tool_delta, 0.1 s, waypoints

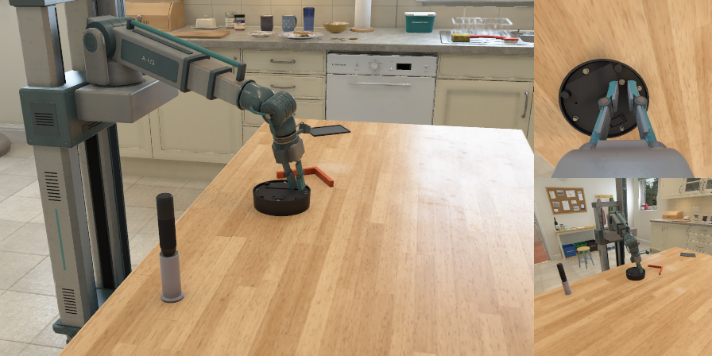R 71 615 1572, 21 96 17, 84 -9 -54, 15. Base. Camera 674, -1 36 93, 100 2 0

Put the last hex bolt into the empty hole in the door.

R500500499 B500500500
